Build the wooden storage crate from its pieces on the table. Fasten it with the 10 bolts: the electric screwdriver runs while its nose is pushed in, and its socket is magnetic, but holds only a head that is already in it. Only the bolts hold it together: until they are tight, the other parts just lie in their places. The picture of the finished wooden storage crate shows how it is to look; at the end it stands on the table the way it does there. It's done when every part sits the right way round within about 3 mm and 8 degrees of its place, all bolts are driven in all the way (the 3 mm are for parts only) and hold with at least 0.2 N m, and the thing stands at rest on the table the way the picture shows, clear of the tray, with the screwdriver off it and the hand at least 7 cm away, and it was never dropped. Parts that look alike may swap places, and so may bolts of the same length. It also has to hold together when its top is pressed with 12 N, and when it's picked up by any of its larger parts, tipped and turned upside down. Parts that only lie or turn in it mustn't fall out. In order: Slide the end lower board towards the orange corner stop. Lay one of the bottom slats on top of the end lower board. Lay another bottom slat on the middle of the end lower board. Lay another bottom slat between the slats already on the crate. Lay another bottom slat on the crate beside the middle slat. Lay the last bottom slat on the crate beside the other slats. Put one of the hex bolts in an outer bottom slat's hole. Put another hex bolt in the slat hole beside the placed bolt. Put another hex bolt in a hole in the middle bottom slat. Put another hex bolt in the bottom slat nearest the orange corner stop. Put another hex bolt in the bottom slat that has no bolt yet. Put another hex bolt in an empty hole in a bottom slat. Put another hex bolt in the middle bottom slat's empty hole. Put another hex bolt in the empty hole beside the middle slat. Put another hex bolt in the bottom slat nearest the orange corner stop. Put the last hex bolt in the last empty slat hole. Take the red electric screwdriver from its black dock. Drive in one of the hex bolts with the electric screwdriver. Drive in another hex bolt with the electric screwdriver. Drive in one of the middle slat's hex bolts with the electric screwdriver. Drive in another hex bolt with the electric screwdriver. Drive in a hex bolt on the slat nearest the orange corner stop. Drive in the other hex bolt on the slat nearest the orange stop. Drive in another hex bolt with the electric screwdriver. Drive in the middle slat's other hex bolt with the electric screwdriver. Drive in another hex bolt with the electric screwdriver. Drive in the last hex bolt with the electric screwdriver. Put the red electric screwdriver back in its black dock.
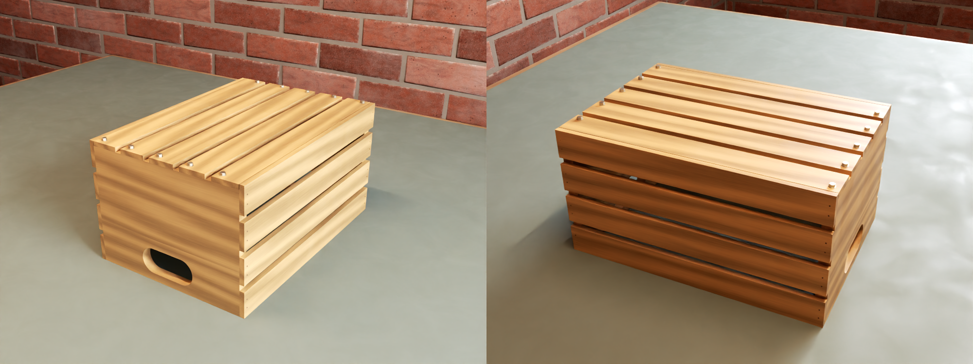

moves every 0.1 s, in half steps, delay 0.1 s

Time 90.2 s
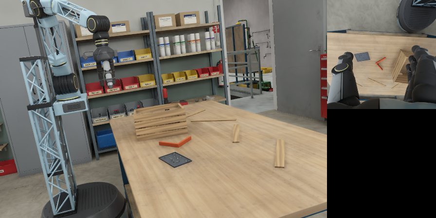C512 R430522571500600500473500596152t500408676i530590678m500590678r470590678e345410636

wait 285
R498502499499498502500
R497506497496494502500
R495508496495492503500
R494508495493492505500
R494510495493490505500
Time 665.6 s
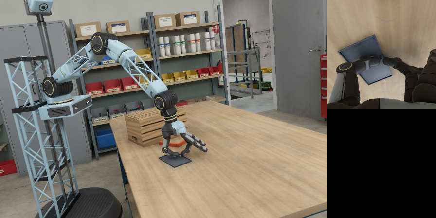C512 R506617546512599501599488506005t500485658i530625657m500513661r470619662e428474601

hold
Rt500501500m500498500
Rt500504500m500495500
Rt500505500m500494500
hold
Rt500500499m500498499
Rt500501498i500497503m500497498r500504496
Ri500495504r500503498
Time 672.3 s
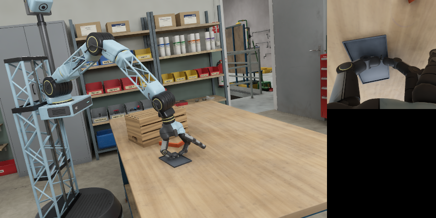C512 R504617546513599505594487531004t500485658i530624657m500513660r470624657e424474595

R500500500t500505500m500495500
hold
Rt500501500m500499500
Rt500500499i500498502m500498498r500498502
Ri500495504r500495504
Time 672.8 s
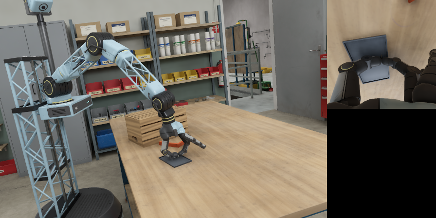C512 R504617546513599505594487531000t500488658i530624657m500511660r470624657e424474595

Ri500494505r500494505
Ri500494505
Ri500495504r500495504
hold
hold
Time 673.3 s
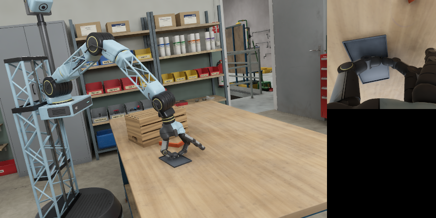C512 R504617546513599505594487531000t500487658i530616664m500510660r470617664e424474595

hold
Ri500499501r500499501
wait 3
Rr500501499
hold
R499492504497502500500
R499476510493504502500r500499500
R499456526486506504500
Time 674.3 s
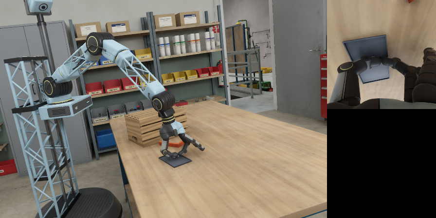C512 R503617546512599503594487531000t500487658i530615665m500510660r470616664e424471597

R501442543481508507500
R501434561478508508500
R502432572475510508500e512434610
R498432580474512509500e502438603
R497434584474512509500e499444601
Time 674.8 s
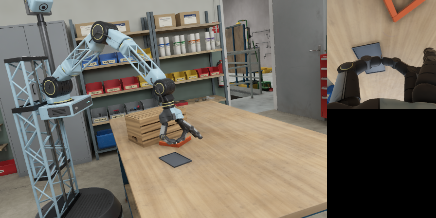C512 R503601560507599484597497524000t500487658i530615665m500510660r470614665e427454622

R499438585474510509500m500498500e496450596
R500442584475508508500e495460587
R500448578476508506500e498470590
R499452575478510508500t500501499
R500454578478510508500
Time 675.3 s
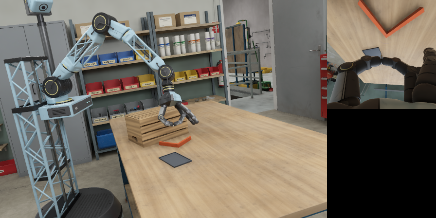C512 R503585581500593463599507515000t500487658i530615665m500510660r470614665e425443646

R500456581476508506500t500502499
R499454582475508505500
R498452587474510507500
R498454592472510505500
R498454595472510505500m500498499
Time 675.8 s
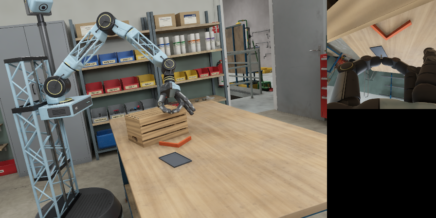C512 R502573602492583445599513505000t500487658i530615665m500510660r470614665e424442675

R499456598471510504500
R499458598469510506500
R497462600469508506500
R498464602468508504500
R499468604466508503500
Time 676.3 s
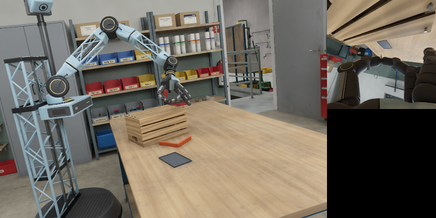C512 R501561627485567427599515494000t500487658i530615665m500510660r470614665e420446700

R501474605466510503500
R502480606466510503500
R501488605465508502500
R498500605462506502500
R495520600461506503500
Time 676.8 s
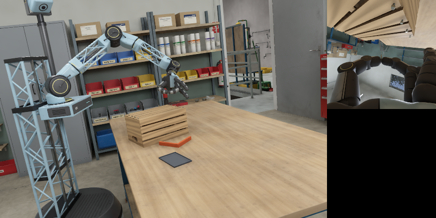C512 R501555652479545413598512483000t500487658i530615665m500510660r470614665e420458718

R494542591462506502500
R494560573466506500500
R494572547473504501500
R496572523480502502500
R498560506487502500500
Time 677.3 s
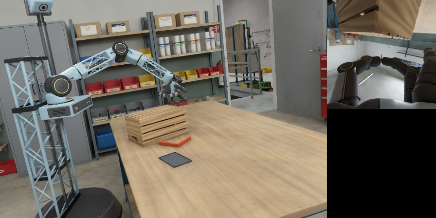C512 R499568673475516405597506476000t500487658i530615665m500510660r470614665e424490737

R497540500493502499500
R500518497497500500500
hold
hold
hold
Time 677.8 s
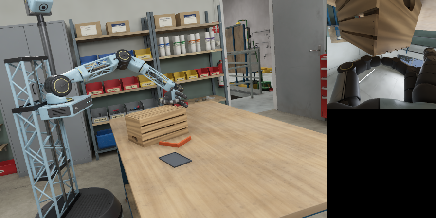C512 R499575673474511404597505475000t500487658i530615665m500510660r470614665e425496738

hold
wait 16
R498502499
R498506499
hold
R501504498
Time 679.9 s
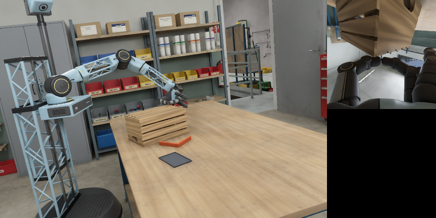C512 R499576673474511404597505475000t500487658i530615665m500510660r470614665e425497738

hold
hold
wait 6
R500502500
R500504500m500498498
R499504502
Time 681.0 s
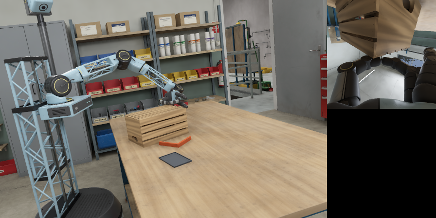C512 R499576673474511404597505475000t500487658i530615665m500510660r470614665e425497738

Rt500501500
R500502500
Rm500498499
Rt500501499
hold
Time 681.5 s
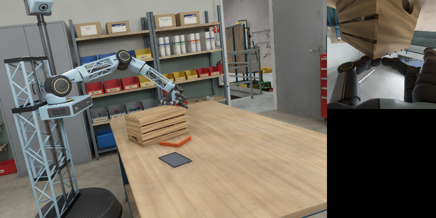C512 R499577673474511404597505475000t500487658i530615665m500510659r470614665e425498738

hold
hold
hold
Rm500499500r500501500
Rt500500501i500501500m500501500
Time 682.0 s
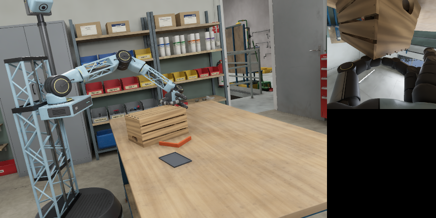C512 R499577673474511404597505475000t500487658i530615665m500509659r470614665e425498738

Rt500498500i500502498m500502500r500502499
Rt500497500i500502498m500503500r500502498
Rt500496500i500504496m500504500r500504497
Ri500506495r500506495
Ri500506495r500506495
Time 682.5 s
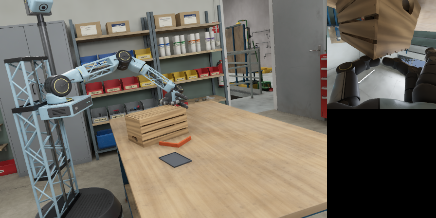C512 R499577673474511404597505475006t500484658i530619661m500513660r470620661e425498738

Ri500505496r500504496
Rr500503497
Ri500502498
hold
Ri500501499
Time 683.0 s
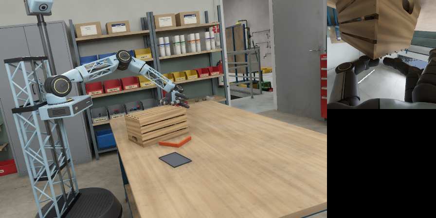C512 R499577673474511404597505475007t500483658i530624657m500514660r470624657e425498738

Rr500501500
hold
hold
hold
hold
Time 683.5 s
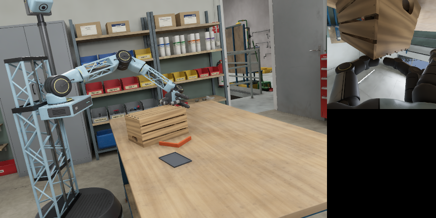C512 R499577673474511404597505475007t500483658i530625657m500514660r470625657e425498738

hold
hold
hold
hold
hold
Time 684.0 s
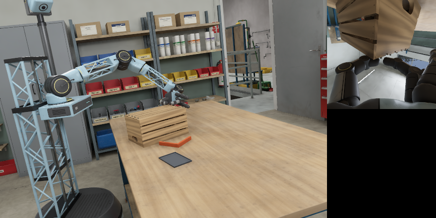C512 R499577673474511404597505475007t500483658i530625657m500514660r470625657e425498738

hold
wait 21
R499496504504500501500
R500486518513500503500
R500478537522498505500
R501474558526496506500
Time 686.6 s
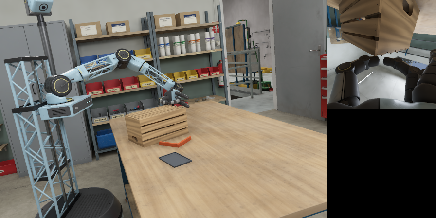C512 R499575677475519405597509476007t500483658i530625657m500514660r470625657e424492737

R499472575530496507500
R499472588535496508500
R498472592538496508500
R498474595538494508500
R497476597536492507500
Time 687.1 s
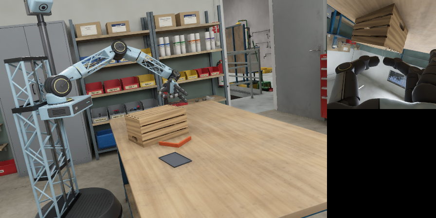C512 R499568701477545414596523486007t500483658i530625657m500514660r470625657e419476735

R497476597536492507500
R497476597536492507500
R496476596535490505500
R496478596535490505500
R496480596536488504500
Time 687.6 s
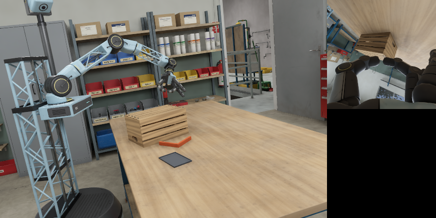C512 R498563725481567428595530502007t500483658i530625657m500514660r470625657e416468733

R497484594534488503500
R496482596534488503500
R497484597536486501500
R497486597536486501500
R494486597537484500500
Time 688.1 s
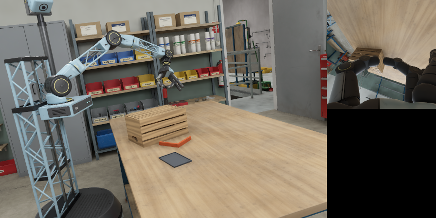C512 R497559751487585450593528524007t500483658i530625657m500514660r470625657e413461731

R494490597537484500500
R494488594537482497500
R495492593537482497500
R495496590538482495500
R498502580536482494500
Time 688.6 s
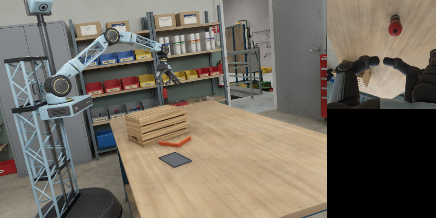C512 R495556780495598481587514548007t500483658i530625657m500514660r470625657e410454727

R498504561532484493500
R498512540525488495500
R499512520519492495500
R500508506
hold
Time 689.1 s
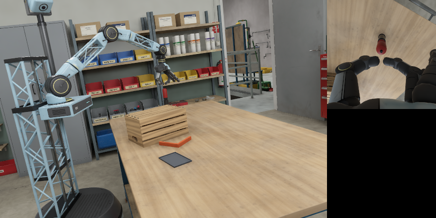C512 R495558791500600499582501558007t500483658i530625657m500514660r470625657e410450723

hold
hold
R500500497500498500500
hold
R500500500500500500500
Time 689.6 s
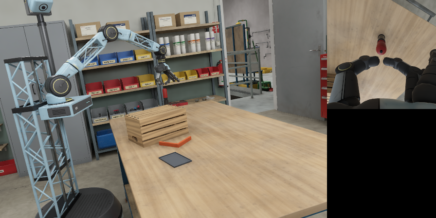C512 R495558790500600500581500559007t500483658i530625657m500514660r470625657e410449723

Rt500497503i500498502m500504503
Rt500482515i500491508m500519514
Rt500457522i500479515m500547521
Rt500437517i500471518m500562516
Rt500441505i500474514m500556504
Rt500462498i500484508m500534498
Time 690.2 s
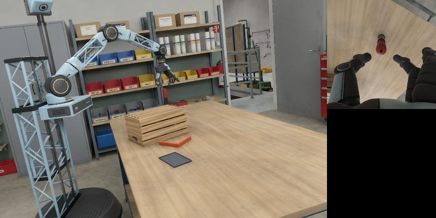C512 R495558791500600500581500558105t500437681i530602673m500566682r470625657e410450723

Rt500481496m500516497
Rt500491497
hold
hold
hold
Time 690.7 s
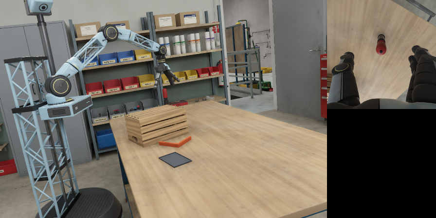C512 R495558791500600500581500558152t500408677i530591678m500590678r470625657e410450723

hold
R500504500t500502500i500497500m500498500
R500514500t500505500i500495500m500495500
R498524499t500507500i500493500m500493500
R498528499t500509500i500492500m500492500
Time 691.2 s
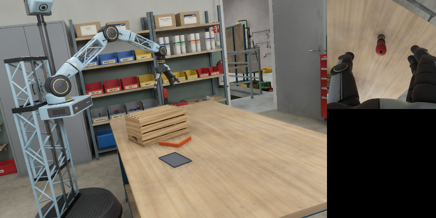C512 R495561791500600500581500558150t500412676i530585678m500585679r470625657e410450723

R500526500t500510500i500491500m500491500
R500526500t500509499i500490499m500490499
R500528500t500508499i500490499m500490499
R500528500t500506499i500489499m500490499
R501526498t500506500i500489500m500490500
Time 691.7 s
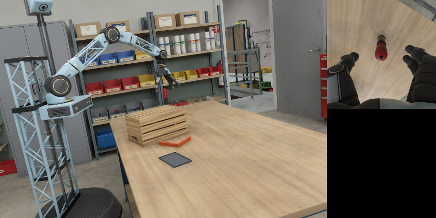C512 R495568791500600500581500558124t500424676i530571678m500571678r470625657e412453724

R501526498t500507500i500489500m500489500
R498526499t500508500i500489501m500489500
R498526499t500509500i500489500m500489500
R500526500t500509500i500488500m500489500
R500526500t500509500i500488500m500488500
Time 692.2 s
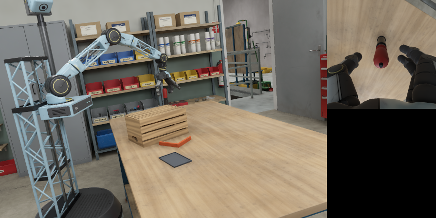C512 R495576791500600500581500558096t500435676i530553678m500554678r470625657e414456725

R500524500t500509500i500488500m500488500
Rt500510500i500488500m500488500
Rt500510500i500488500m500488500
Rt500510500i500490500m500489500
R498500499t500510500i500495500m500495500
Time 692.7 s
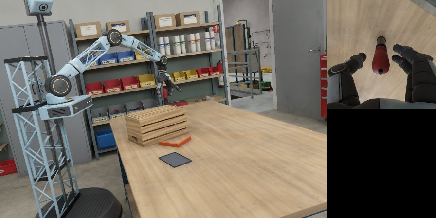C512 R495579791500600500581500558065t500448676i530536678m500536678r470625657e414458726

Rt500506500i500496500m500496500
Rt500505500i500495500m500495500
Rt500505500
Rt500505500i500495500m500495500
Rt500505500i500495500m500495500
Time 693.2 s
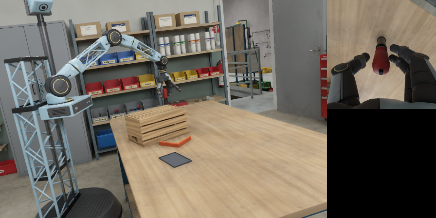C512 R495579791500600500581500558052t500455676i530530678m500530678r470625657e414458726

Rt500505500i500495500m500495500
Rt500505500i500495500m500495500
Rt500505500i500495500m500495500
Rt500506500i500495500m500495500
Rt500506500i500495500m500500501
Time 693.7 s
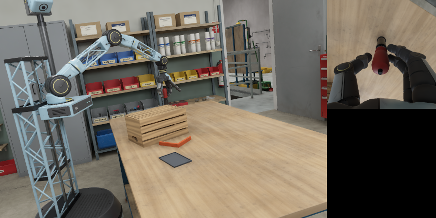C512 R495579791500600500581500558039t500462676i530523678m500524678r470625657e414458726

Rt500506500i500495500m500501500
Rt500506500i500495500
Rt500506499i500495500
Rt500506500i500495500
Rt500506500i500501500
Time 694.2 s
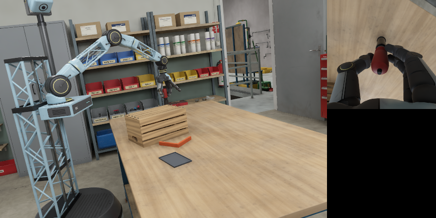C512 R495579791500600500581500558031t500470676i530517678m500525678r470625657e414458726

Rt500506498i500495498m500495498r500499501
Rt500514495i500488495m500488496r500496504
Rt500521491i500480491m500481493r500492507
Rt500522491m500481493r500491507
Ri500480492m500481494r500492507
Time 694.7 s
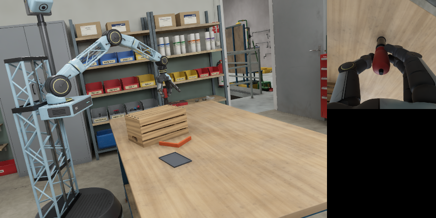C512 R495579791500600500581500558026t500473675i530515678m500523677r470618663e414458726

Rr500492506
Rr500492505
Rr500492505
Rm500481493r500493504
Rr500492504
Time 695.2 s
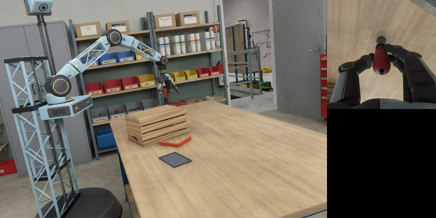C512 R495579791500600500581500558026t500473675i530515678m500523678r470606671e414458726

Rr500493504
Rr500493503
Rr500494503
hold
Rr500497501
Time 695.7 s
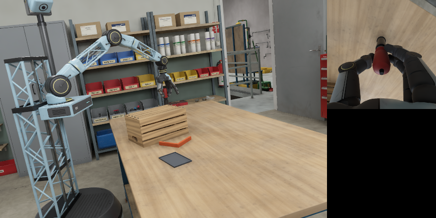C512 R495579791500600500581500558026t500473675i530515678m500523678r470596676e414458726

hold
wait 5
R500488500
R500470500
R500446500
R500422500
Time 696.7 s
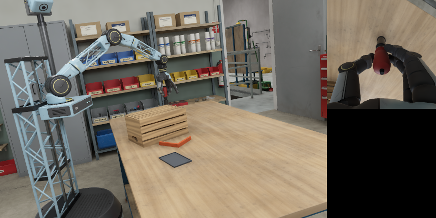C512 R495574791500600500581500558026t500473675i530515678m500523678r470595676e413455725

R500406500
R500396500
R501396490
R503406471
R504424446
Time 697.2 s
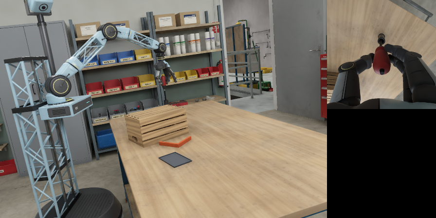C512 R495548788500600500581500558026t500473675i530515678m500523678r470595676e408445720

R504448417
R504466399
R503474390
R502478392
R503480393i500480491
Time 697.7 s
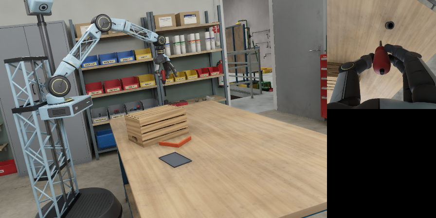C512 R496540766500600500581500558026t500473675i530515678m500523678r470595676e404434708

R503482393t500521492
R503484393
R503484393
R505484392
R505484392
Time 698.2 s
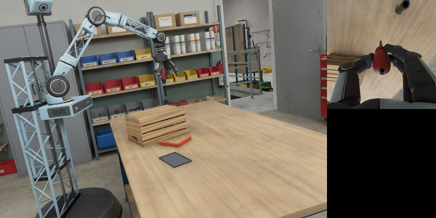C512 R498536734500600500581500558026t500473675i530515678m500523678r470595676e399423690

R503486393
R505488395
R503490393
R503490393
R503490393
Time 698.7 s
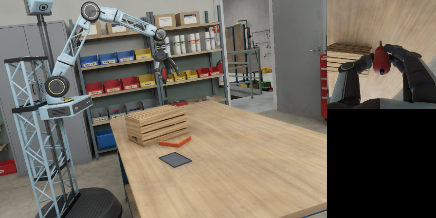C512 R499533709500600500581500558026t500473675i530515678m500523678r470595676e396419680

R503494393
R503498393
R504500399
R502502410
R501506428
